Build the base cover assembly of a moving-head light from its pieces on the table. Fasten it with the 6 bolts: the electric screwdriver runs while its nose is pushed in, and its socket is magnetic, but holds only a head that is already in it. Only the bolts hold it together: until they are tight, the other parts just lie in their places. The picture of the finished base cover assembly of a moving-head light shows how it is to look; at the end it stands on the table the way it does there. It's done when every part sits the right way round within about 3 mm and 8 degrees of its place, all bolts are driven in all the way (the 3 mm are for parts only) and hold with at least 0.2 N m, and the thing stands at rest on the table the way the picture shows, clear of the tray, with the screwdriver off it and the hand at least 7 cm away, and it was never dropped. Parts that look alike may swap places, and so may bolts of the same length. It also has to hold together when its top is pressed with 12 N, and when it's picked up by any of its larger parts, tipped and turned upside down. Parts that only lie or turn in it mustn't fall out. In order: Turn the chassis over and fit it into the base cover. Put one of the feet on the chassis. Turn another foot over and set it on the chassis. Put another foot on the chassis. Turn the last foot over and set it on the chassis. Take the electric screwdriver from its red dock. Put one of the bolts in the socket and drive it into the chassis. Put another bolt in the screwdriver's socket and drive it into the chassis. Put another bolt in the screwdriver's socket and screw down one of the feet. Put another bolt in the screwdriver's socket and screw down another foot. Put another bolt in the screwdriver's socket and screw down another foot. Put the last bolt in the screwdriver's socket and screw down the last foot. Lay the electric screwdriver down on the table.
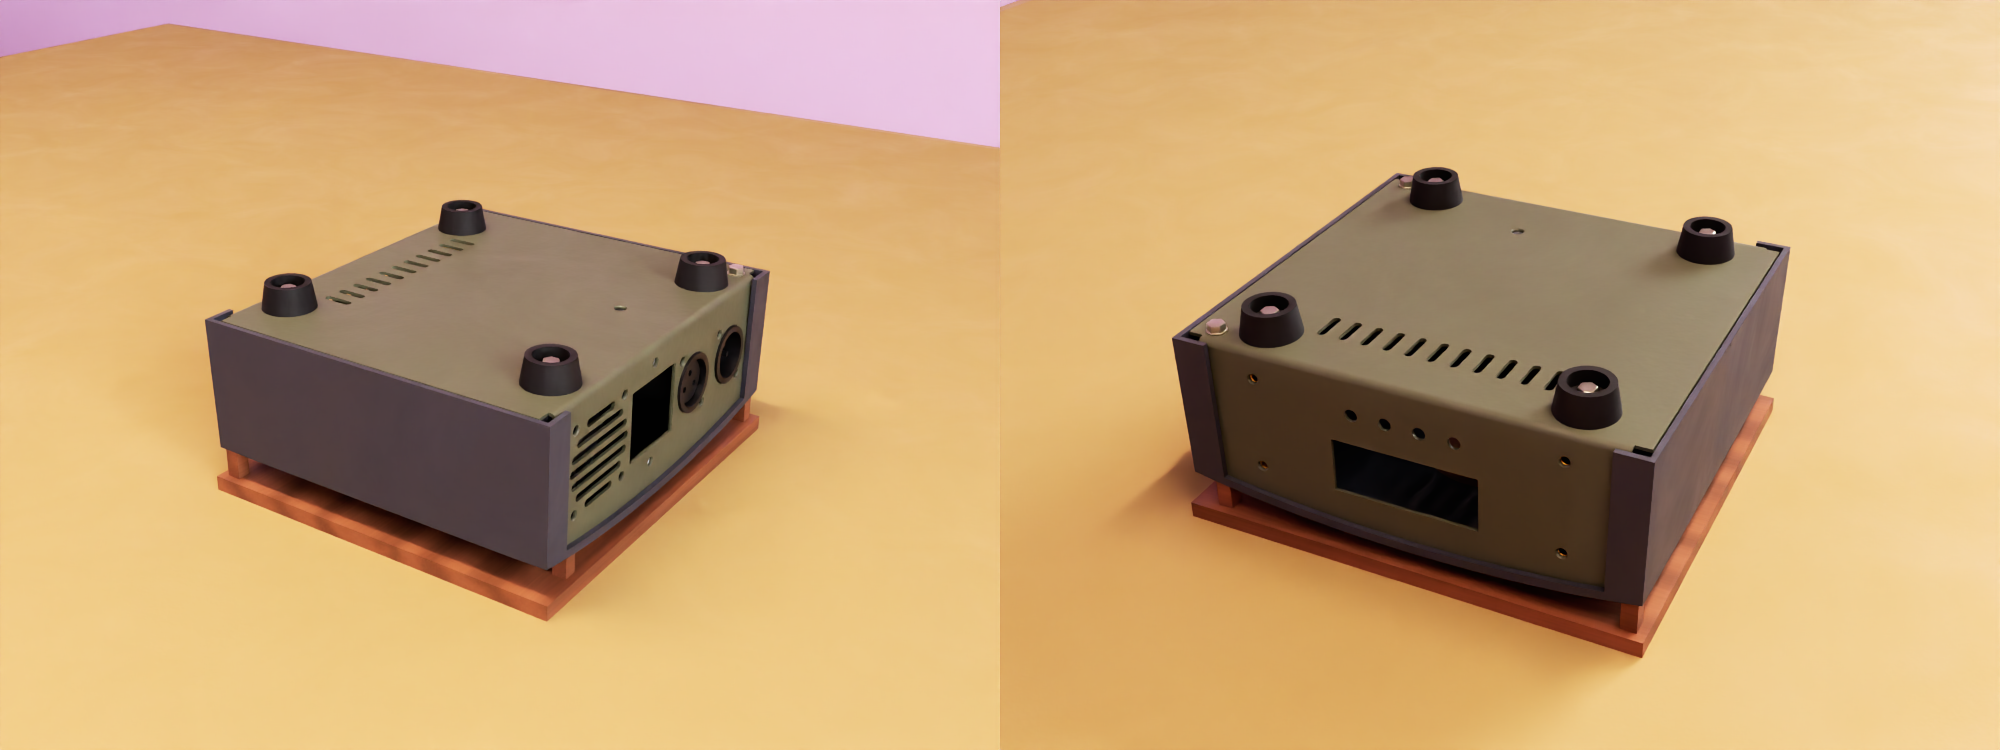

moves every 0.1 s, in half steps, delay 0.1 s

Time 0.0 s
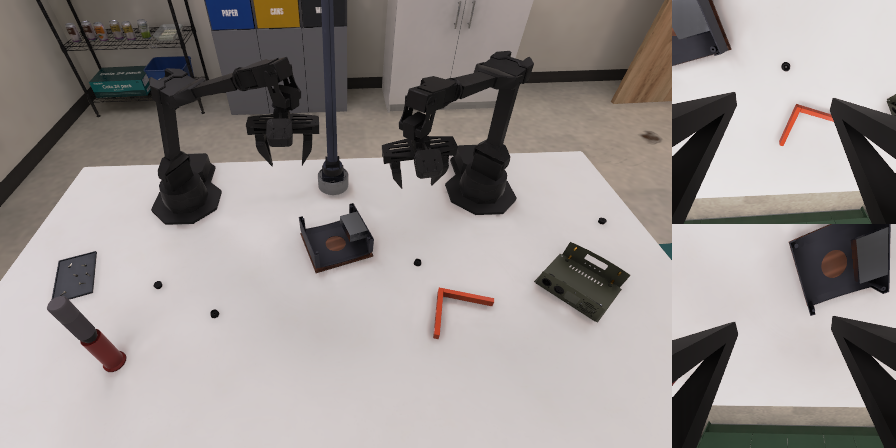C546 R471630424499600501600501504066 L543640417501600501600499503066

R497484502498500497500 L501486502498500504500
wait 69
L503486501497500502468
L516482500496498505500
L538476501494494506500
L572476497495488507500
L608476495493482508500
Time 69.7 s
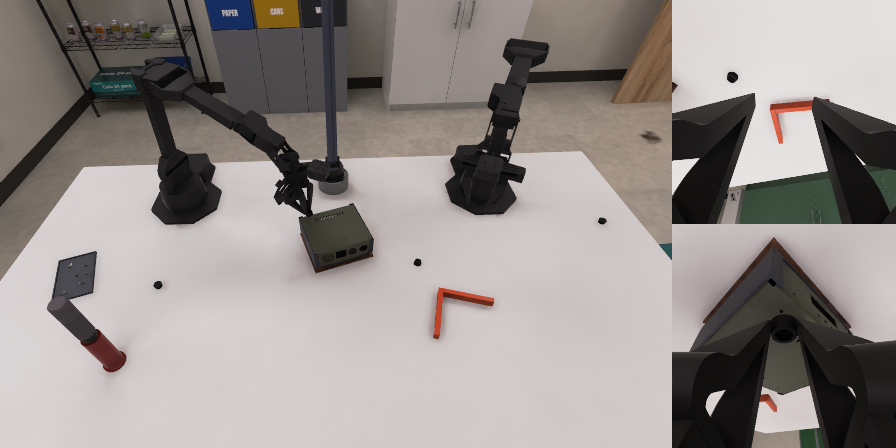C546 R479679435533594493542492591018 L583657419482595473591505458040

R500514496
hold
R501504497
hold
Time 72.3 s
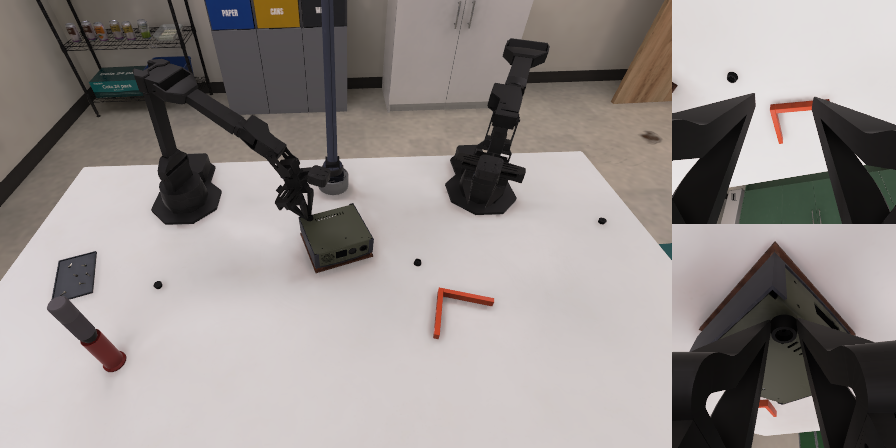C546 R479682435533594493542492591018 L583657419482595473591505458040

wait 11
R502500499499500498514
R502500499499500498513
hold
hold
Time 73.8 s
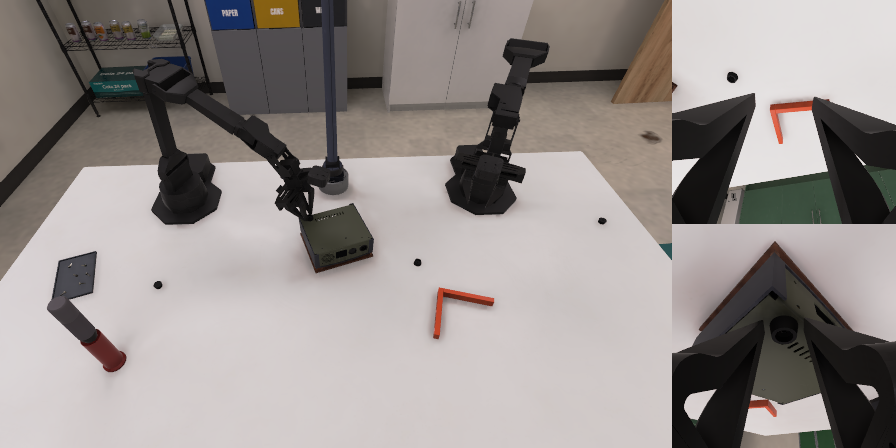C546 R479683435533594493542492591031 L583657419482595473591505458040

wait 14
R504488500
R506470499498500492500
R506450499497500490500
R500430493497504490500
R483418487498512492509
R451422475500530496500
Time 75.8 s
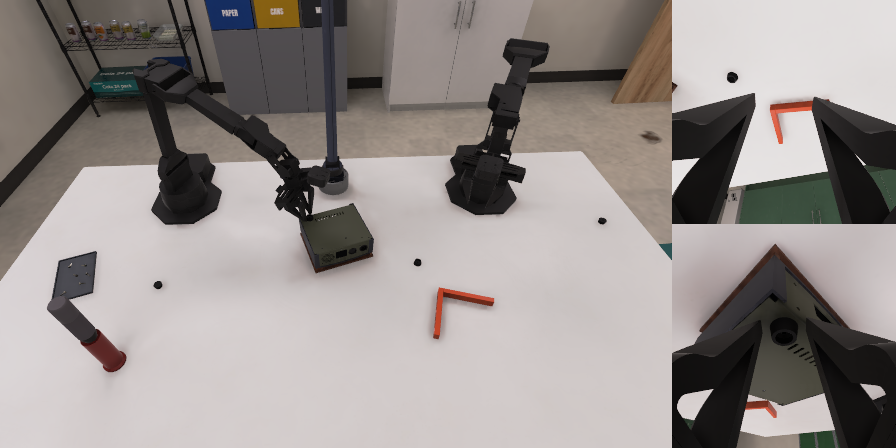C546 R479682435532594493542492591031 L583657419482595473591505458040

R418438462502548499500
R388456452501564502500
R373468445502574503500
R367474439502580503500
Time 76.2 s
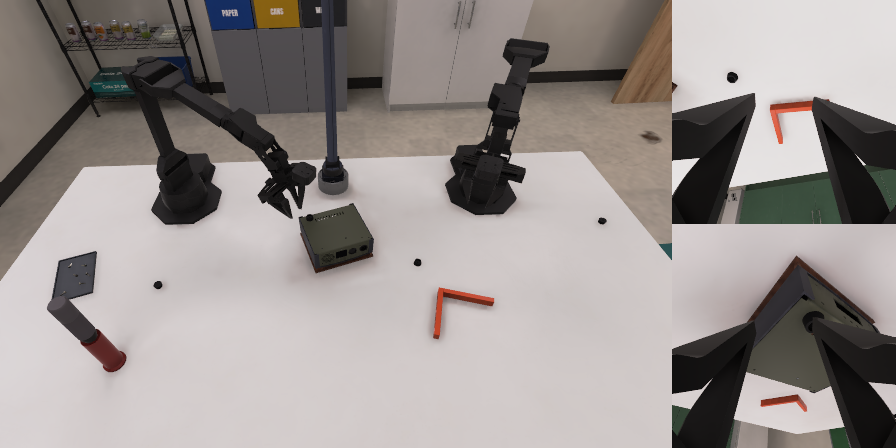C546 R469676431529595489560491580040 L583657419482595473591505458040

R363476436501582502500
R361480437499582503500
R361486440499582503500
R361492440497582502500
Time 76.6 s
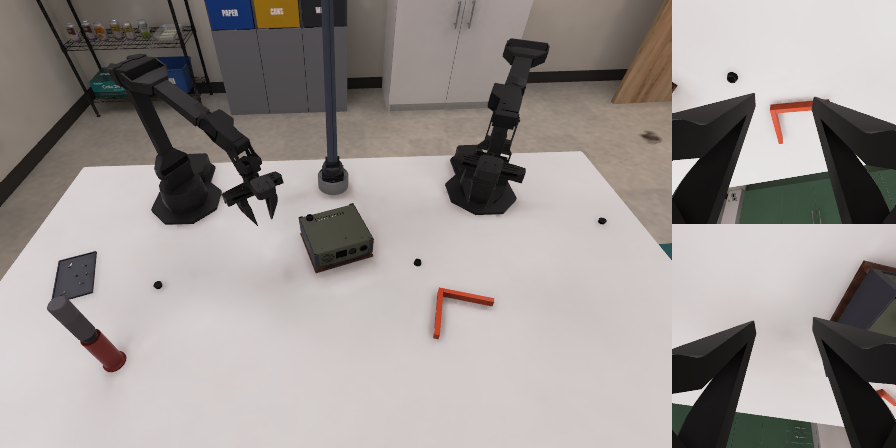C546 R449675421518597481588493546040 L583657419482595473591505458040

R361498440497584502500
R361504440496584500500
R361510440497582502500
R362522439497582502500
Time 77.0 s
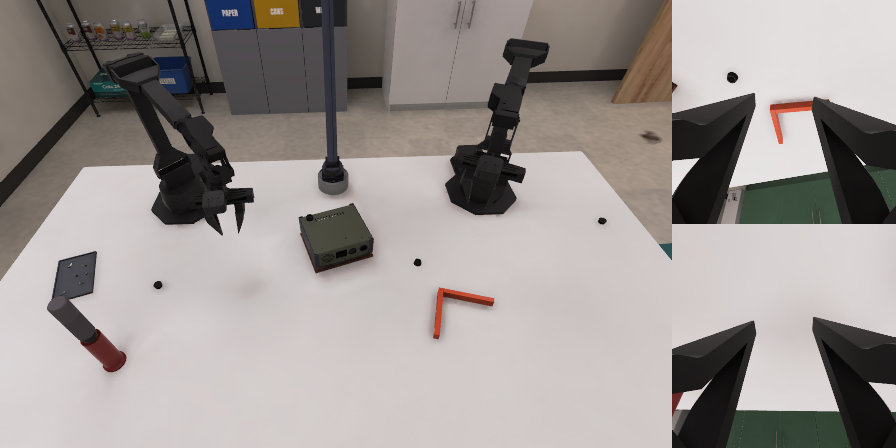C546 R428677412505597476600496503040 L583657419482595473591505458040

R364528438496582505500
R364534438493582504500
R364538438494580506500
R365538435493576504500
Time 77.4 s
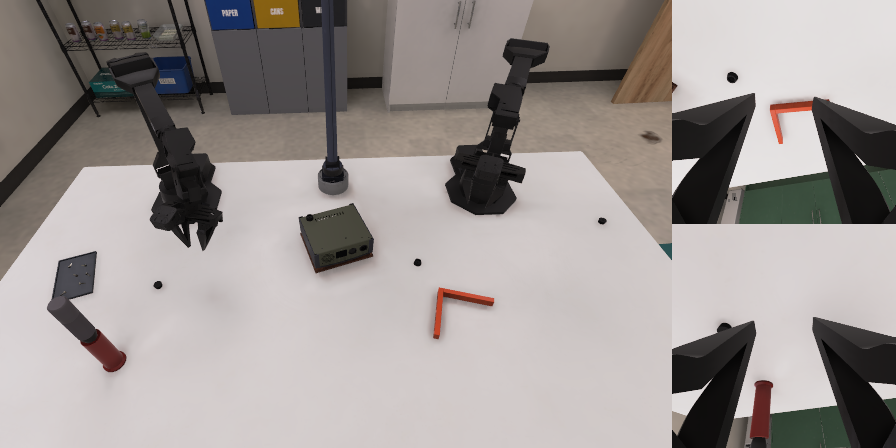C546 R408681403492597476592497460040 L583657419482595473591505458040

R374540439493570504500
R394548453493560504500
R419550469495544503500
R449544481497526502500
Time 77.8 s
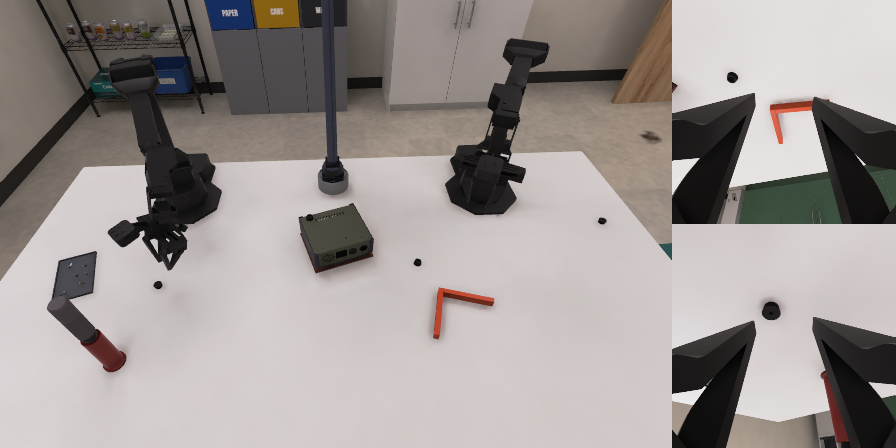C546 R389688395481596479569498428040 L583657419482595473591505458040

R472534491
R486522496
hold
hold
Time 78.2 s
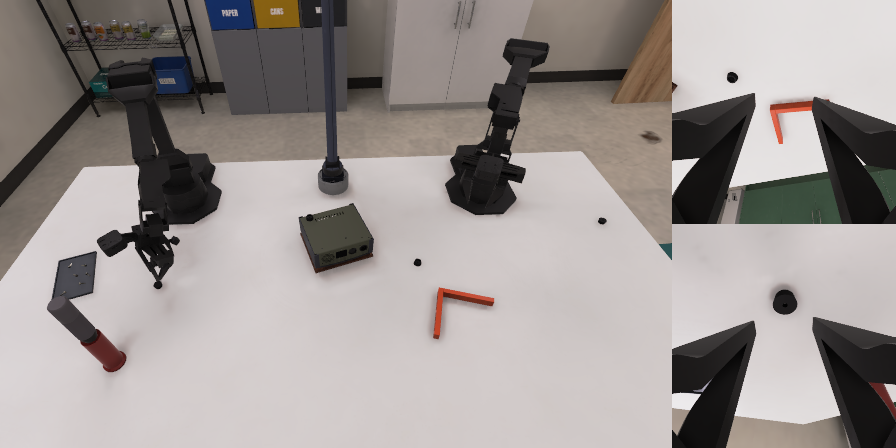C546 R383693392478595480561497421040 L583657419482595473591505458040

hold
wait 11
R499504498
R498510497499502503500
R501520497
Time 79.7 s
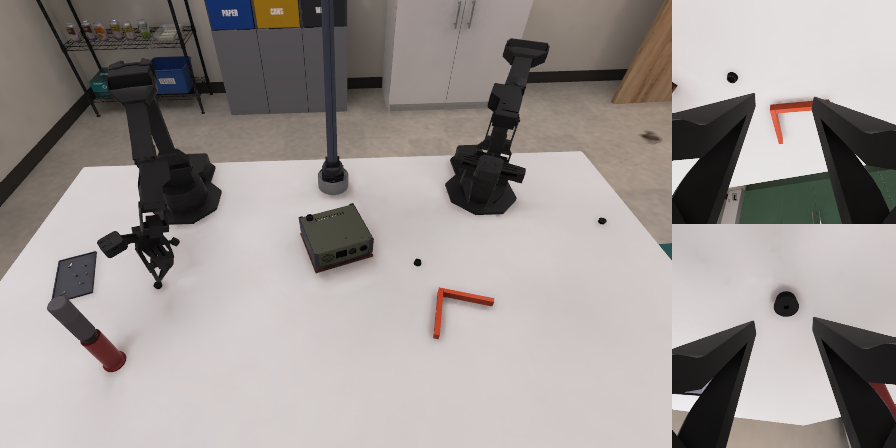C546 R382694392478595480561498421040 L583657419482595473591505458040

R501528497
R503532498
R501532497
R501528497
